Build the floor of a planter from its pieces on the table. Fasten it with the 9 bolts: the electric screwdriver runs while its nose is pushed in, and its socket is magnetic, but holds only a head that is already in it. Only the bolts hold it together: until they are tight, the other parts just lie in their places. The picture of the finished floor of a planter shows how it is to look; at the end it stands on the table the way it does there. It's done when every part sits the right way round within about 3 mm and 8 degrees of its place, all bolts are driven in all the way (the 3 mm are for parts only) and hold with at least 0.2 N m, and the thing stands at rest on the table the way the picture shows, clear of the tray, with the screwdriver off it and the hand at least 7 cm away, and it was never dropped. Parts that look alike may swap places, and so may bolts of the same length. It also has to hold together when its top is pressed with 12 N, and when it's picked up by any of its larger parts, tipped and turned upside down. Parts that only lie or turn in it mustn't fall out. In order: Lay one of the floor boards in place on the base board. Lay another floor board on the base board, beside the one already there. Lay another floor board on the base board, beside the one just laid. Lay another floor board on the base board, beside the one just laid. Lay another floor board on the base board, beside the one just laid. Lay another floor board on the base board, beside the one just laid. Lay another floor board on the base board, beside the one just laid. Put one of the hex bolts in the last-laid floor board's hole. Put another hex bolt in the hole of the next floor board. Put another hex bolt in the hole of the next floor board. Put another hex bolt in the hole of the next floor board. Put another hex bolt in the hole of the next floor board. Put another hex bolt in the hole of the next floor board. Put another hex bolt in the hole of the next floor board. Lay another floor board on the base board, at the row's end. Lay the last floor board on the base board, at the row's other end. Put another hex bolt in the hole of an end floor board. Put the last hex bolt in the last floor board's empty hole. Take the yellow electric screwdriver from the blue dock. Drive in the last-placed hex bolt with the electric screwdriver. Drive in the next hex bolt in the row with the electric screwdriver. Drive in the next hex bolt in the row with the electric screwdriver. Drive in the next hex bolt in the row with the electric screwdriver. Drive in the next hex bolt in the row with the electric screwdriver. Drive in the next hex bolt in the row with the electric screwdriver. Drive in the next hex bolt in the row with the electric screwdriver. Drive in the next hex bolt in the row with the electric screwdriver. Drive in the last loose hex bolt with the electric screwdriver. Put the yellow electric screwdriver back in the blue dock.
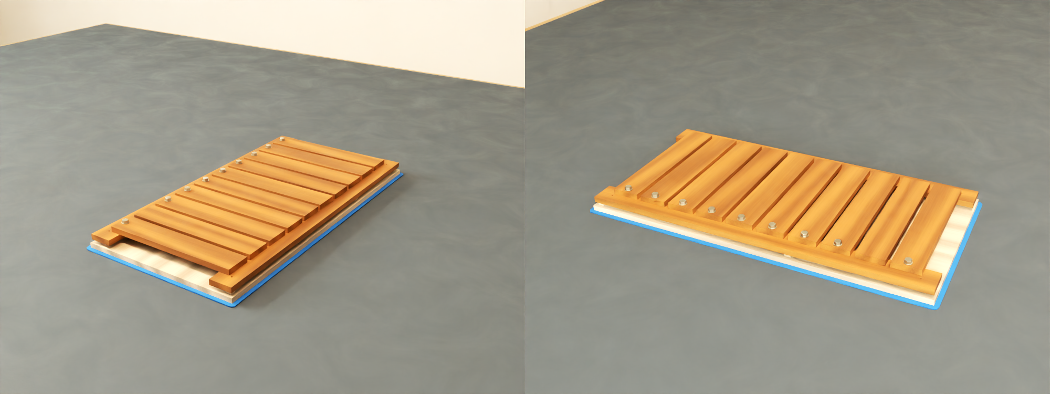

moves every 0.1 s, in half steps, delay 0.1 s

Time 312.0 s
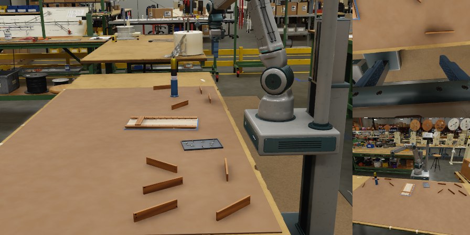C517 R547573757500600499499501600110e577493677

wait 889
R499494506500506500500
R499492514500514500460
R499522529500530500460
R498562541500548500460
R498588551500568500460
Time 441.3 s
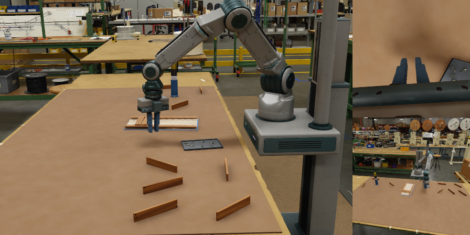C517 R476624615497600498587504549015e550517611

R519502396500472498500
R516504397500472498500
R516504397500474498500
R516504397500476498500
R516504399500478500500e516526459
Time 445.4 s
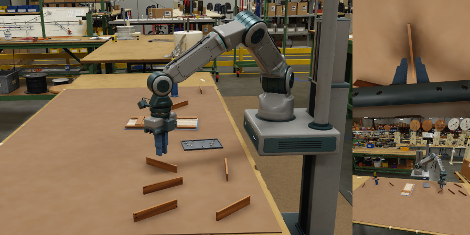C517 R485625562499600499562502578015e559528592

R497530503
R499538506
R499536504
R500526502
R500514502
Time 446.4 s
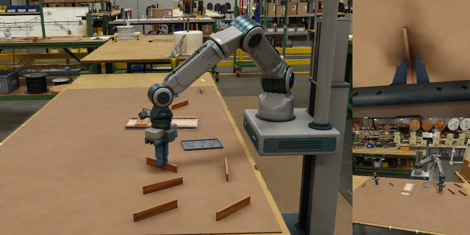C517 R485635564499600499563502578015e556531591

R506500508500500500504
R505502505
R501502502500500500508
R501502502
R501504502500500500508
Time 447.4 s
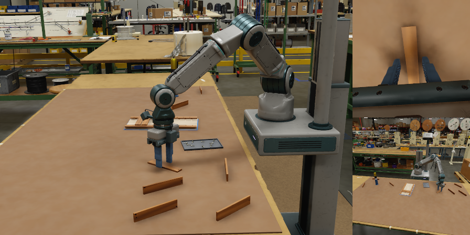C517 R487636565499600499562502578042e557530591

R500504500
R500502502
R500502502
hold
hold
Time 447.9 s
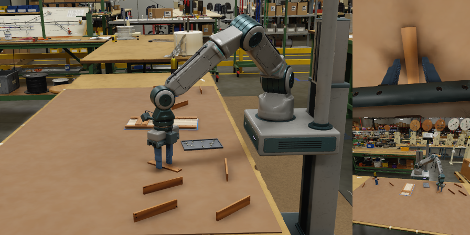C517 R487637565499600499563502578042e556531591

hold
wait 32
R500500500500500500489
hold
hold
hold
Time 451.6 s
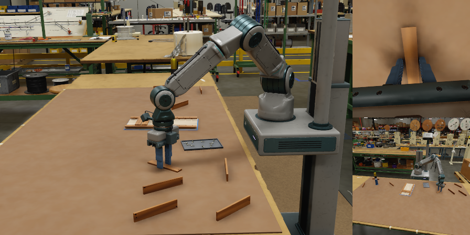C517 R487638565499600499562502578031e556531591

R500498500500500500494
hold
R500500500500500500495
hold
hold
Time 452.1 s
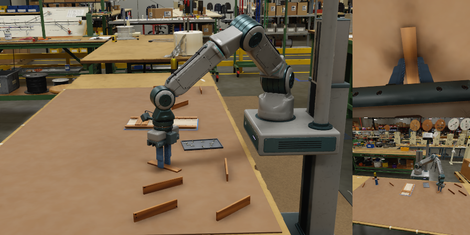C517 R487637565499600499563502578024e556531591

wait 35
R500486502
R500466502
R498446516500496500500
R496436534500488500500
R491452566502476499500
R488478594502466499500e490466543
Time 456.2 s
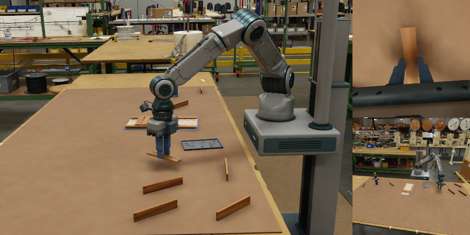C517 R486628569499600499559502580024e558525595

R487498608502456499500
R491498609500450498500
R491498607502444500500
R487500606502440500500
R485500605502436500500
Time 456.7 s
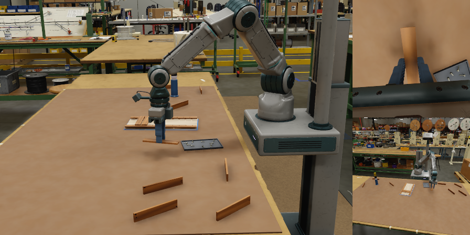C517 R483625595499600500523500597024e554516609

R485498607502432499500
R489496608504430501500
R491498609504430501500e486482560
R491500607502430500500
R487500606502428500500
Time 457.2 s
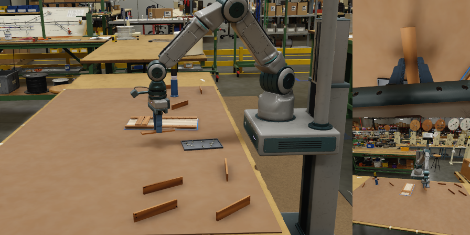C517 R480625623498600502462498593024e548510626

R485500607501430502500
R485500607501432502500
R487500608502434500500
R487496608501436502500
R487496608501442502500
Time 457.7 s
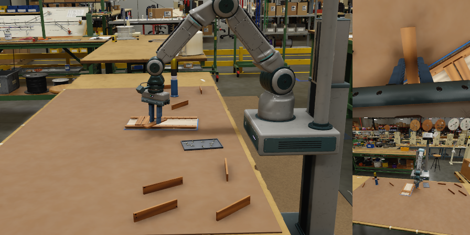C517 R476625651496600502415496553024e544508645

R487498606501448502500e491504566
R487502600500458502500
R488504594500470502500
R493516574500482500500
R494528550502490500500
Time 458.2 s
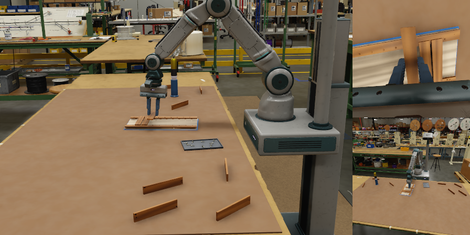C517 R472625678494600500401494513024e541509663

R496530526
R500524510
R500514502
R500506500500500500500
hold
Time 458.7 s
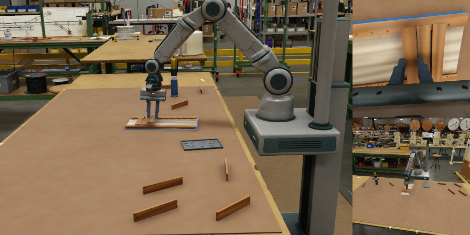C517 R471631685494600500401494508024e538513667

hold
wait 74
R500504500500498500500
R500510500
R500512500
R500510500
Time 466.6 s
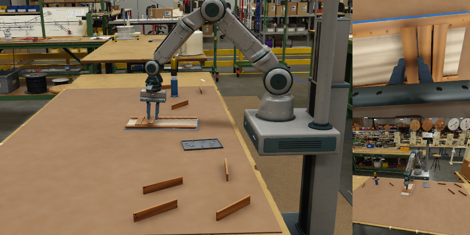C517 R471632685494600500400494507024e537513667

hold
R500502500
hold
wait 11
R500500500500500500514
R500500500500500500506
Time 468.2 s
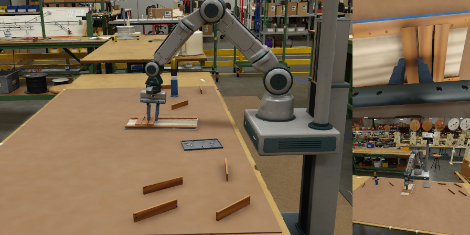C517 R471633685494600500400494507024e536514668

hold
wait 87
R500498500
R500484502
R501466504
R509458525500504500500
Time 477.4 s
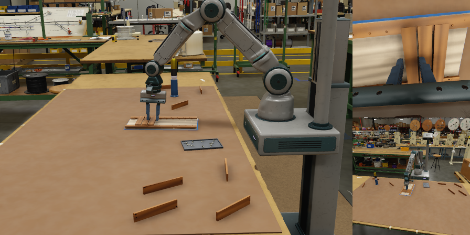C517 R471632685494600500400494507030e537514668

R522462546500508500485
R532474571500514498500e523486518
R541490586499520498500
R542500592499524498500
R543502597499526496500
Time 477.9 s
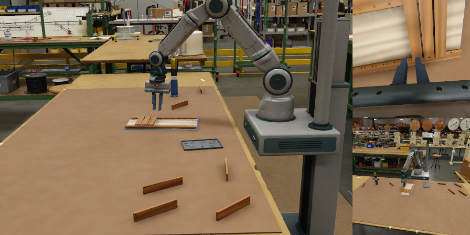C517 R477625699495600501402495517015e543510672

R543502595499528496500
R543502595499530498500
R545500597500530498500
R543500595499530496500
R542502592499530496500e497514536
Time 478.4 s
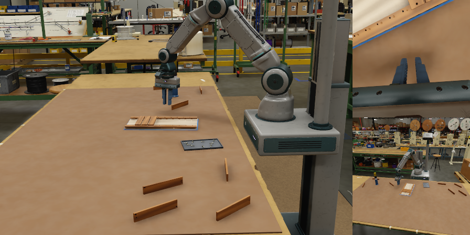C517 R489625724497600501409497541015e545511682

R540502592499528498500
R541500588500524498500
R540500583499520498500
R530500571500512500500
R524502555500506500500
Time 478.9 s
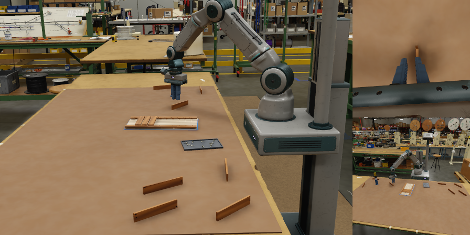C517 R499625748500600500421500562015e545515693

R516500537500504500500
R509500523
R504500509
R501500502
hold
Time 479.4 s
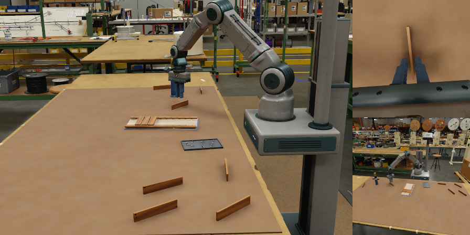C517 R503625757500600499424501565015e546517698

hold
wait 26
R500506500
R500518500
R502532500
R500538500
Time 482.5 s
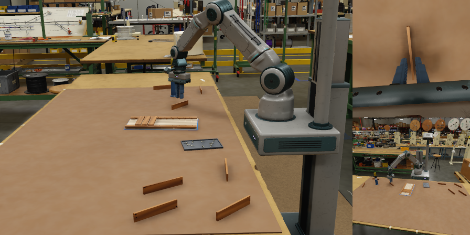C517 R503627757500600499424501564015e545518699

R500534500
R500524500
R502516499
R505508497
R505502495e498500493
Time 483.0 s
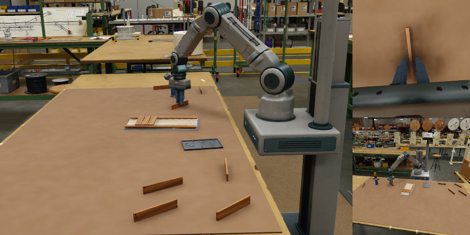C517 R503634757500600499424501564015e544521701

R507500496
R508500494
R507500496
R505500495500500500504
R505500495
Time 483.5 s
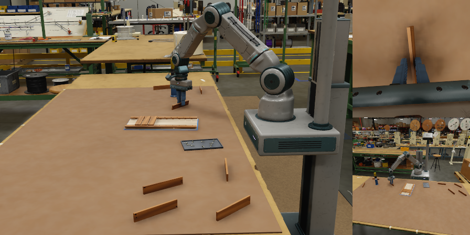C517 R505635756500600499424500564015e544521700

R505500495500500500508
R503502497
R500504498500500500508
R500504500
R500504500500500500507
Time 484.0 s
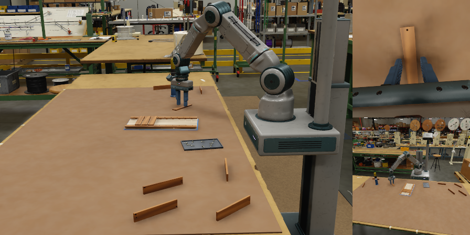C517 R506635755500600499424500565035e544520700

R500506500
R500506500
R500506500
R500506500
hold
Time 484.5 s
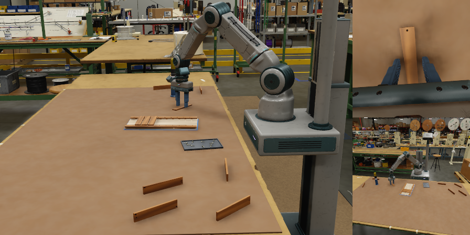C517 R506637755500600499424500564042e544521700

R502502500
hold
hold
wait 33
R500500500500500500489
hold
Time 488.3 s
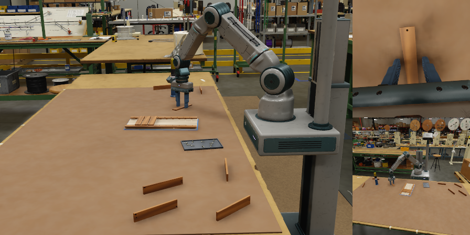C517 R506637755500600499424500565042e544521700

R500500500500500500495
hold
R500500500500500500495
hold
hold
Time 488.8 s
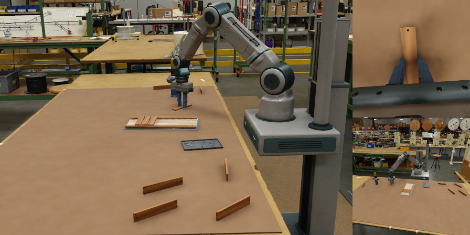C517 R506638755500600499424500565024e544521700

hold
R500500500500500500496
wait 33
R500498498
R500484498
R499464498
R496444491500506500500
R493434478500516500500
R483450451500540500500
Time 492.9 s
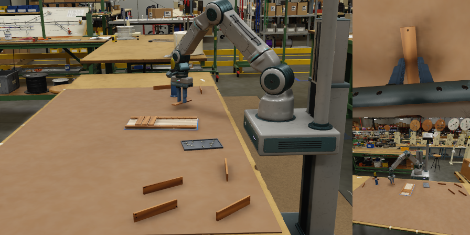C517 R505629754500600499426500567024e546518698

R471478423499564498500
R465496414497580497500
R467500416496586499500e471494433
R471500421496588499500
R469502423498590500500
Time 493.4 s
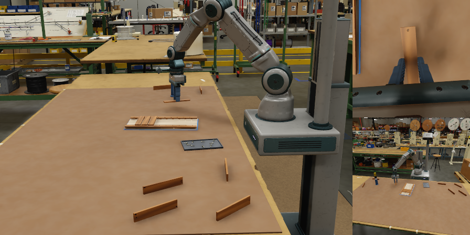C517 R498624734500600498480502598024e543512682

R472502428498590500500
R473498432498590501500
R473498434496590501500
R471500433496590501500
R471504431498588501500
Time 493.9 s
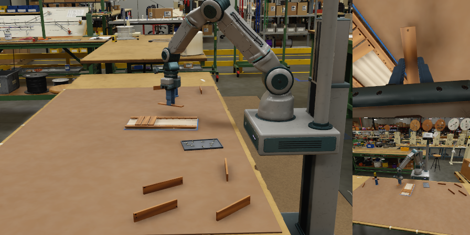C517 R491624716497600496558505581024e539512667

R470502429500588502500e489508427
R468500427500590502500
R467500422500588502500
R468502420500574502500
R470504421500558502500
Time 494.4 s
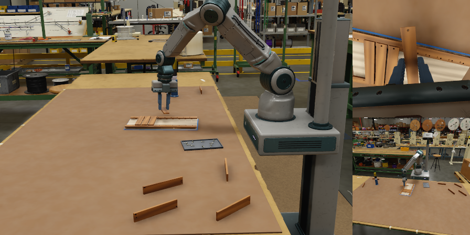C517 R483625696493600499599507515024e536514648

R477516441500536502500
R488530464500516502500
R495532485
R497522495500502500500
R498510500
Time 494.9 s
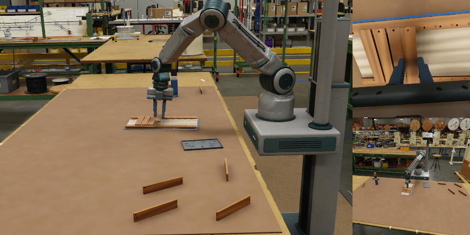C517 R479630685492600501599508493024e535517638

hold
hold
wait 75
R500504500
R500510498
R500512498498500500500
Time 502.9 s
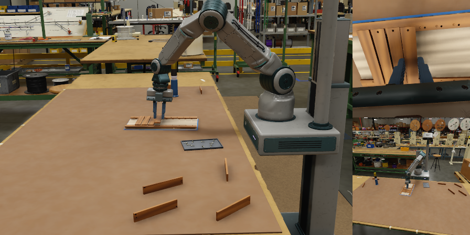C517 R478631685492600501599508493024e534518638

R500510500
R500506502
hold
hold
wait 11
R500500500500500500515
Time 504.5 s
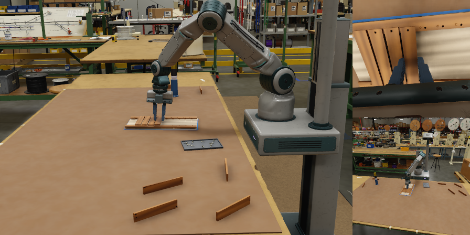C517 R478633685492600500599508493024e533519638

R500500500500500500506
hold
hold
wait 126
R502496500
R502482499e509494490
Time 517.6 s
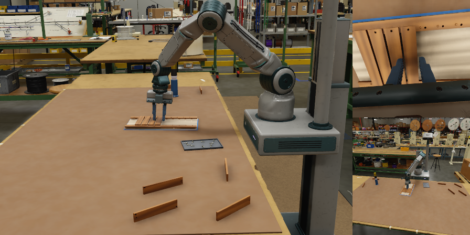C517 R478633685492600500599508493030e533519638

R506468491500496500500
R516460467500486500500
R527464441500472500485
R536478418500460500500
R541492407500452498500
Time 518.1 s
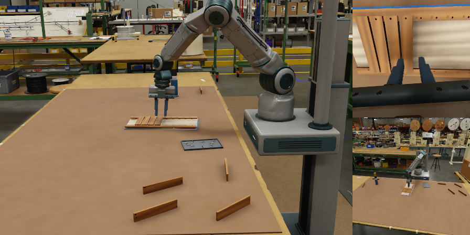C517 R482626679492600499600508503015e540513635

R542498403500446498500
R542500401500440498500
R542500403500434498500
R541500405500432498500
R541500405500428498500
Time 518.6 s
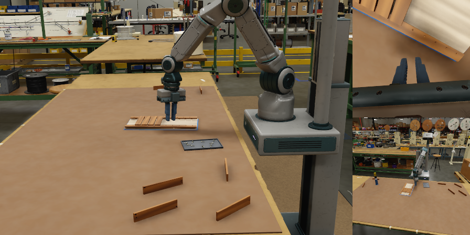C517 R493625653494600497586507551015e554505630

R542500403500424498500e539486485
R542500403500422498500
R540500403502420499500
R541500405502418499500
R543500405500418500500
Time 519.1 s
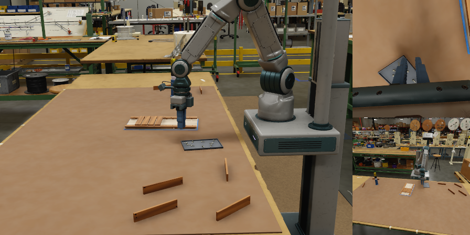C517 R504625628498600496533505594015e563501627

R541500405500418500500
R539498404502418500500
R538498402502420500500
R540500403500422500500
R541500405500422500500
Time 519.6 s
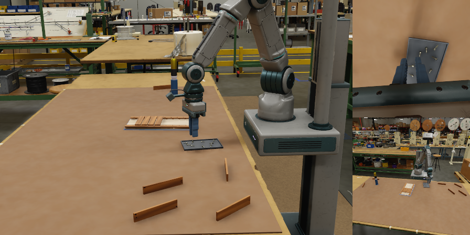C517 R514625605500600497466503594015e569500624

R542500403502424500500e514508468
R542500403502428500500
R539502404500432500500
R539500406500438502500
R539500406500444502500
